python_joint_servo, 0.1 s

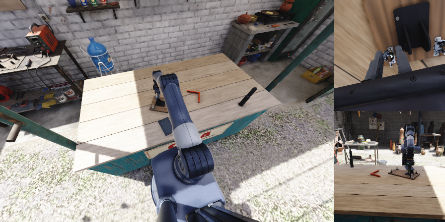R joints 2 83 31 0 66 -67, 715 -21 827, 0 0 -100, -91 41 0, 26. Torso joints 590. Base. Camera 11 131 1604, 54 -18 -82, -31 -95 0
arm.servo_j([0.032, 1.457, 0.534, 0.000, 1.143, -1.176])
arm.gripper.move(0.026)
torso.move(0.590)
base.move(0.000, 0.000, 0.000)

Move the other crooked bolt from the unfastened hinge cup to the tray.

arm.servo_j([0.031, 1.458, 0.533, -0.001, 1.145, -1.157])
arm.gripper.move(0.022)
